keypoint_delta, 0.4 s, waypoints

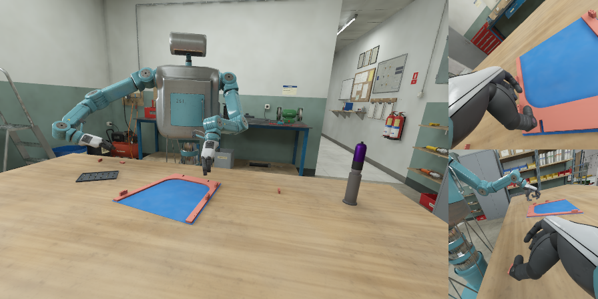R -555 267 1001, 48 59 65, 82 -5 -56, 21, tips 17 22 107, 17 72 108, 6 44 74. L -62 299 785, -2 100 -2, -1 2 100, 21, tips 17 -21 106, 17 -72 108, 6 -44 74. Base. Camera 353, 1 24 97, 100 -4 0

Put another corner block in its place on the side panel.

R496501503486496510495499507t500500500m500500500 L500500500500501505500501496t500500500i500500500m500500500 B500500500
